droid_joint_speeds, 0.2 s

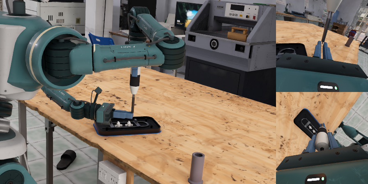R joints 95 35 -77 105 -82 105 -58, 425 -122 270, 0 1 -100, -77 -64 0, 37. L joints 45 24 -96 104 -62 -38 -71, 418 -112 97, 64 -77 1, -77 -64 0, 8. Torso joints 357. Base. Camera -485 -1133 592, 65 71 -28, 75 -66 6

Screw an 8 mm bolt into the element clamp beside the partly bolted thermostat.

[0.13, 0.00, -0.07, -0.03, 0.10, -0.02, -0.01, 1.00, -0.03, -0.01, 0.00, -0.04, -0.07, 0.01, 0.05, 0.92, 0.015, 0.000, 0.000, 0.00]
